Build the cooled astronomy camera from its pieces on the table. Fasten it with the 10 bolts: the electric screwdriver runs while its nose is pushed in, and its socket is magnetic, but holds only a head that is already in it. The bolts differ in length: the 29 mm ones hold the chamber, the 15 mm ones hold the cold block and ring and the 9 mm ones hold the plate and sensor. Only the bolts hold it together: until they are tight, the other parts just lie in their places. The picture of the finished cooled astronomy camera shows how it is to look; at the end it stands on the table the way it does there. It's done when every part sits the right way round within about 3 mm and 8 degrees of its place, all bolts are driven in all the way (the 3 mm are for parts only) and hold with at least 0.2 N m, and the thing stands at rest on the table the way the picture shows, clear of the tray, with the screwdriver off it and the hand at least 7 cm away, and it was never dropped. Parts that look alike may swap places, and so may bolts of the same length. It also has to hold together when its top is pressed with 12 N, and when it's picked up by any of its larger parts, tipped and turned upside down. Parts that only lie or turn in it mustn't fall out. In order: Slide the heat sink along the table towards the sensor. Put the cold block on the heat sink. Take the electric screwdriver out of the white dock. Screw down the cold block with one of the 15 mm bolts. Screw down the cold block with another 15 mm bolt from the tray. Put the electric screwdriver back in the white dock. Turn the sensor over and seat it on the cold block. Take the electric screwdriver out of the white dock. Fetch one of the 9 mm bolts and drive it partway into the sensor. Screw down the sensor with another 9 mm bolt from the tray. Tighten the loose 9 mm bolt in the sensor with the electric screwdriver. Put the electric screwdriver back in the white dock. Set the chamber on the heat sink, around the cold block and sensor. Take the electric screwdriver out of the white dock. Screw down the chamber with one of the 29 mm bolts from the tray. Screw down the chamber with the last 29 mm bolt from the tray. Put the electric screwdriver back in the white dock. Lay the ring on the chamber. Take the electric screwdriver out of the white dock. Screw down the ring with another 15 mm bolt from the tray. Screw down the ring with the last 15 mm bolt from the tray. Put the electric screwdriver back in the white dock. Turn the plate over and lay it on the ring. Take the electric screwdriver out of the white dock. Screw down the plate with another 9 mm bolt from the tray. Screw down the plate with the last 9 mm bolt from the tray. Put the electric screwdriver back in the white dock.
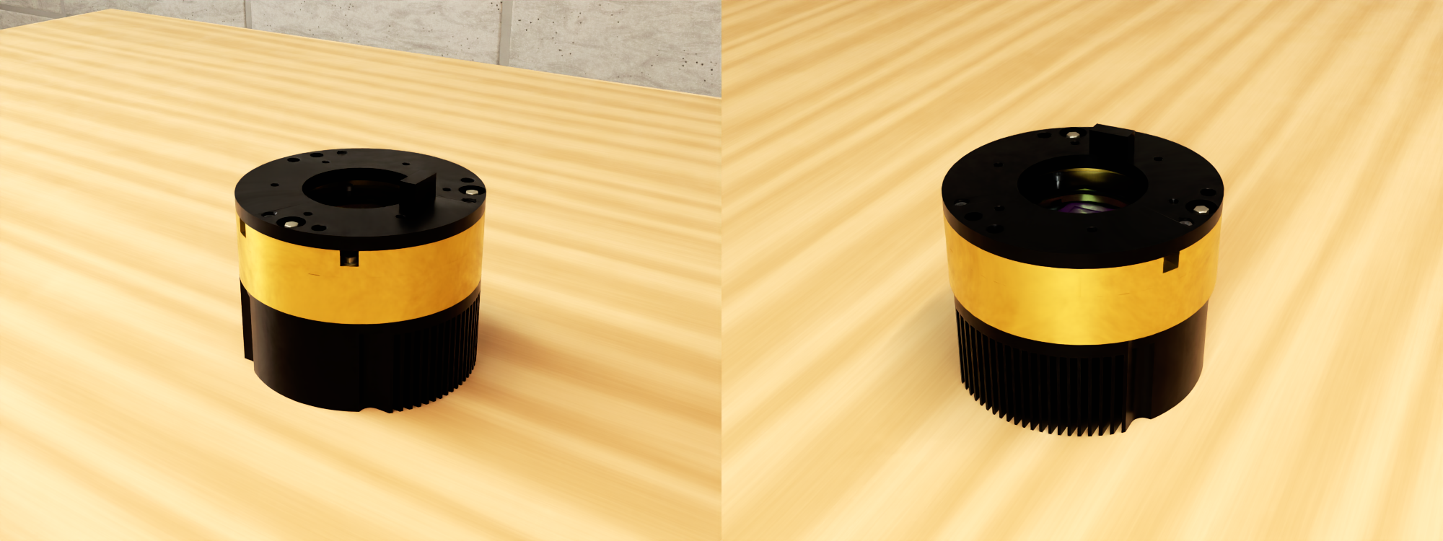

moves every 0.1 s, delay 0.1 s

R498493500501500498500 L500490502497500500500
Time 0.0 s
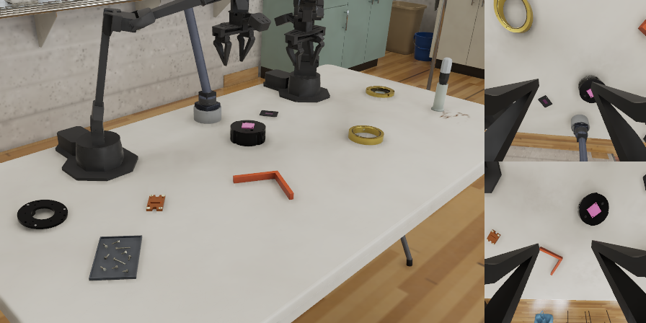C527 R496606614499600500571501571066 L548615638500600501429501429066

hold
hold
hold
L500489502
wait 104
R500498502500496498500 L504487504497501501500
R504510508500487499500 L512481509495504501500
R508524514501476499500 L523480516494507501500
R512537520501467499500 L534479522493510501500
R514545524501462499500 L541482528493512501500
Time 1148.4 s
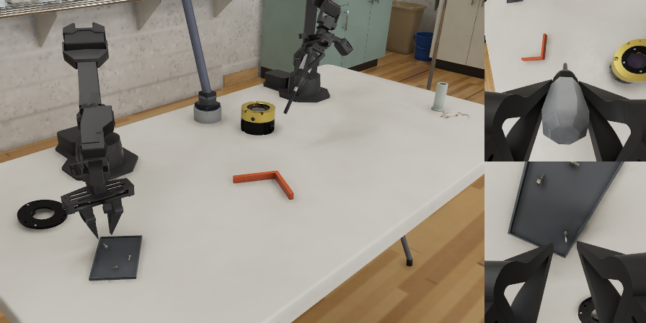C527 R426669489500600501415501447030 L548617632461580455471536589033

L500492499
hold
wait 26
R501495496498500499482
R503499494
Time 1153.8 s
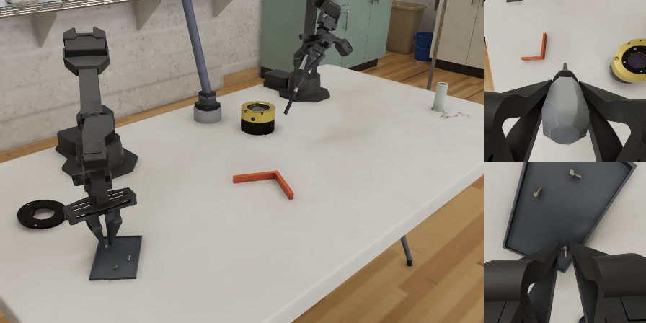C527 R428674485502600500416501447012 L548617632461580455470535589033

R499502499
R499501499
hold
hold
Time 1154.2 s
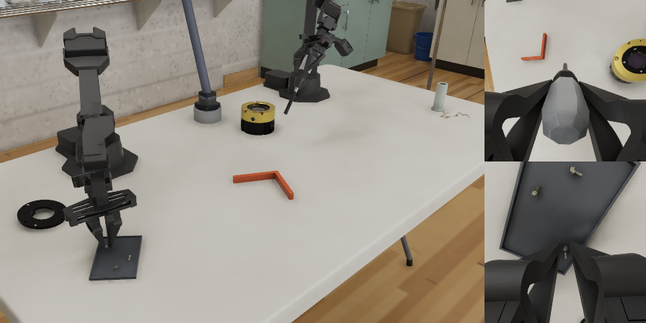C527 R428675486502600499416501446012 L548617632461580455470535589033

hold
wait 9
R500498499499500500488
hold
hold
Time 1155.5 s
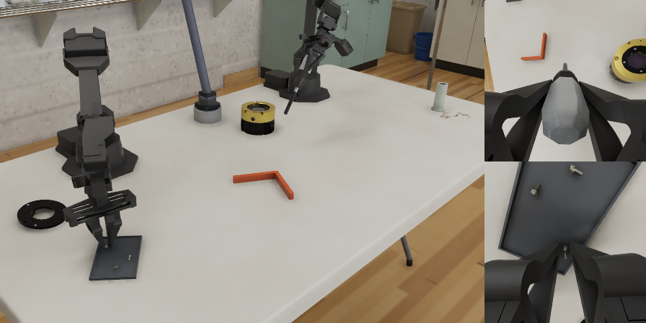C527 R428675486502600499416501446008 L548617632461580455470535589033

hold
hold
hold
R500498499
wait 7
R501493498498499500500
R502483495497498499500
R504476494496496499500
R505473493496491500500
R506472493495484500500
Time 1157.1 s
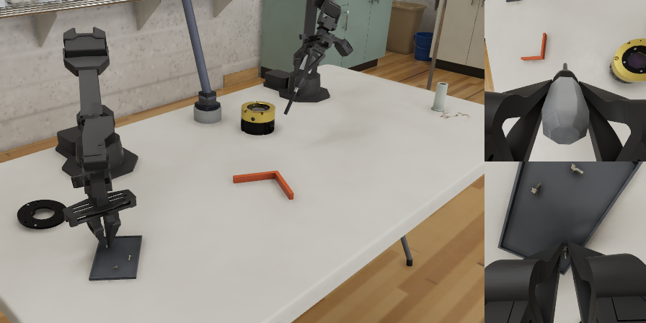C527 R428675486502600500416501445006 L548617632461580455470535589033

R508473493494475500500
R509480494495468499500
R510490495496464499500
R509498497498467500500
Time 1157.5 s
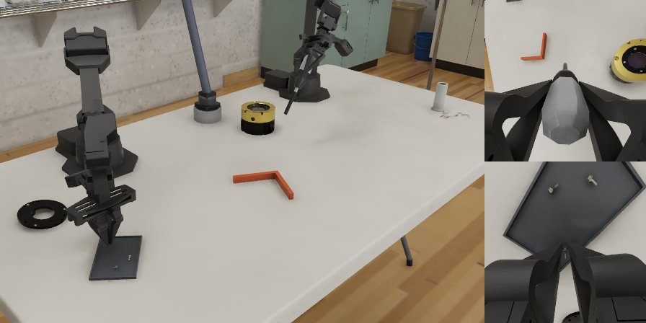C527 R429673486501600500431501427006 L548617632461580455470535589033

R507501500499474500500
R505503501499482500500
R503502500499489500500
R502502500
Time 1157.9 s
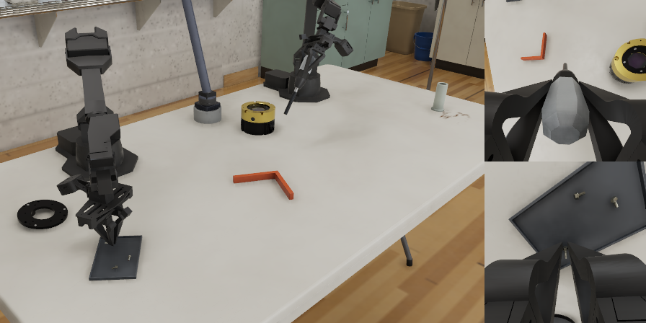C527 R431673486501600500458501409006 L548617632461580455470535589033

hold
hold
hold
hold
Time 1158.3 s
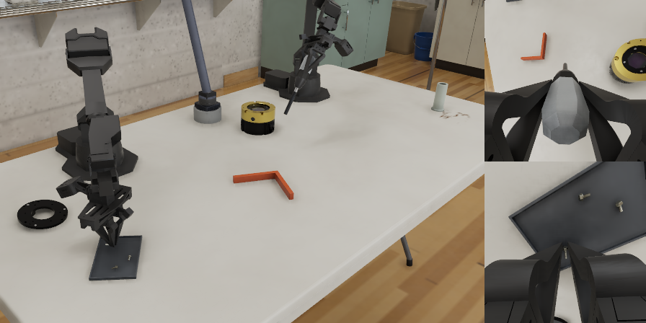C527 R431674486501600500461500408006 L548617632461580455470535589033

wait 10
R502497499
R503497497
R504496497
hold
hold
hold
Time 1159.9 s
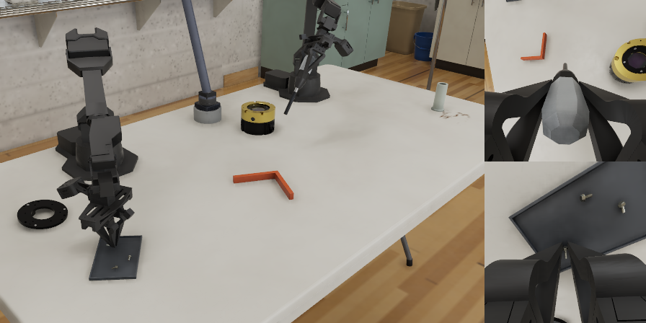C527 R431675487501600501462501408006 L548617632461580455470535589033

hold
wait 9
R502495496499500500515
R502495496499500500506
hold
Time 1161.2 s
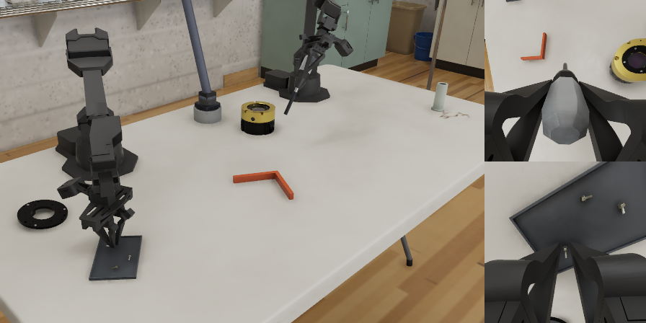C527 R431675486501600501462501408016 L548617632461580455470535589033

R502495497
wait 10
R502493497498500499500
R502481495497500499500
R501468493495500498518
R500458493
R498453493
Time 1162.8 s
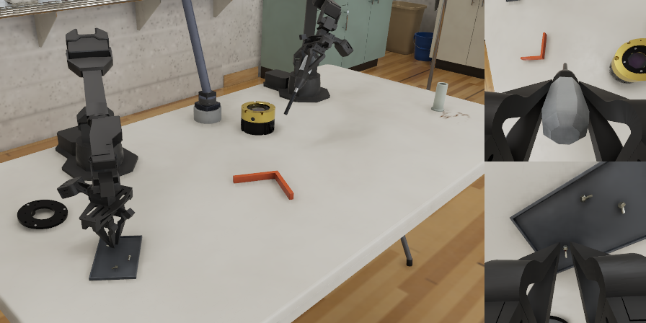C527 R431674487500600502462502408017 L548617632461580455470535589033

R494455496
R492464499495501498500
R493481500497501498500
R495498501499501499500
